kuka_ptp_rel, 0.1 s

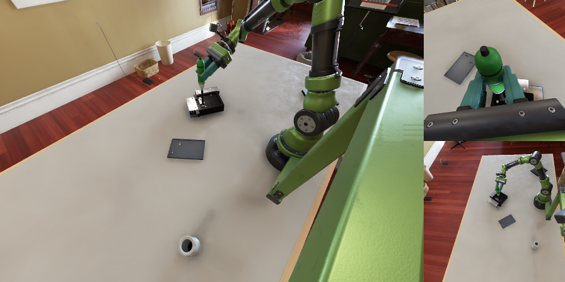R joints 18 22 -4 105 37 88 29, 435 28 206, 26 80 -55, 95 -30 1, 31. Camera 28 444 537, 38 -45 -81, -76 -65 0

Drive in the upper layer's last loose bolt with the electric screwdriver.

PTP_REL {A1 -0.06, A2 -0.90, A3 -0.03, A4 0.36, A5 -0.29, A6 0.29, A7 0.39}
GRIP(0.0)
